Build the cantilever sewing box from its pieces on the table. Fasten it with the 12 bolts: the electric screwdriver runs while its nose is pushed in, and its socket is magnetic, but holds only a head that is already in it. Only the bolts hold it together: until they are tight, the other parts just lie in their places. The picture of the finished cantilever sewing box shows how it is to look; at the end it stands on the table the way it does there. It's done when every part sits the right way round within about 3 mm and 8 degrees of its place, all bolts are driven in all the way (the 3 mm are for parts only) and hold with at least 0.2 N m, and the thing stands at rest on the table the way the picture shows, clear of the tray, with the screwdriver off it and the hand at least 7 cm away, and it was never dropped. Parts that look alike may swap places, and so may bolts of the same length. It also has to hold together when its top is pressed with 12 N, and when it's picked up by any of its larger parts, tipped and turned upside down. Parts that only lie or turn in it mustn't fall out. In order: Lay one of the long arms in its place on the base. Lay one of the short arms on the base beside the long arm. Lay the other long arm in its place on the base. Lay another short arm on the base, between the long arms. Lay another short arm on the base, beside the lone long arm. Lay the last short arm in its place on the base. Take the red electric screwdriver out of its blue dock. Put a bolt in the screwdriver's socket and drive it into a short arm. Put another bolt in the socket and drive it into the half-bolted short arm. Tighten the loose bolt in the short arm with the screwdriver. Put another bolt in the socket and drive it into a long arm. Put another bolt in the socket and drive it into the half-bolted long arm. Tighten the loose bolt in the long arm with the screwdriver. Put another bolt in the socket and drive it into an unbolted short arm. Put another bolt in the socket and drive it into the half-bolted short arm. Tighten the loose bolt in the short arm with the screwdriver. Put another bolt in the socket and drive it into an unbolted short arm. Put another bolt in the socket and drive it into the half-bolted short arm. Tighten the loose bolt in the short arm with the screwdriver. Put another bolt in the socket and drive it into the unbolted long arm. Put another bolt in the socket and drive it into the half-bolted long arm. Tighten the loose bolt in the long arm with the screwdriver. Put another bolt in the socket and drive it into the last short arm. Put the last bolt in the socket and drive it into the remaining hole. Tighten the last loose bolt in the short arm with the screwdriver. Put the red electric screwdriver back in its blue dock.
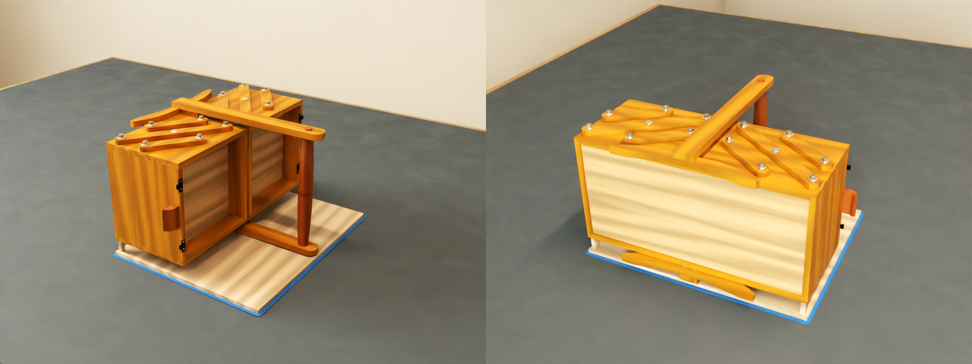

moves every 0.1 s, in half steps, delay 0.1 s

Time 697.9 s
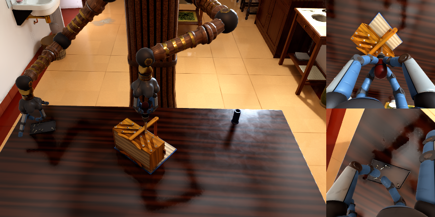C542 R309794552492600501597508478010t500485663i644500659m500515663r354500658e343712652 L480723501497600499563503577028t500523677i522500677m501476678r476500678e573631550

Lt503473483
Lt503473483
Lt503473483
Lt503473483
Lt503473483
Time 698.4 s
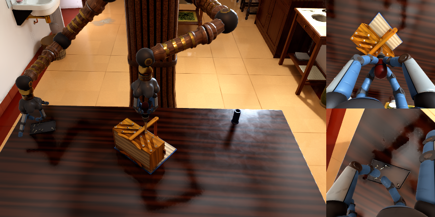C542 R310794552492600501597508478010t500485663i644500659m500515663r354500658e343712652 L480723501497600499563503577028t500523677i522500677m501476678r476500678e573631550

Lt503473483
L503504503t503473483
Lt503473483
Lt503473483
Lt503473483
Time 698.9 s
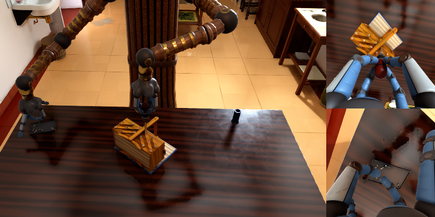C542 R309793552492600501597508478010t500485663i644500659m500515663r354500658e343712652 L480723501497600499563503577028t500523677i522500677m501476678r476500678e573632550

Lt503473483
Lt503473483
Lt503473483
Lt503473483
L503504503t503473483
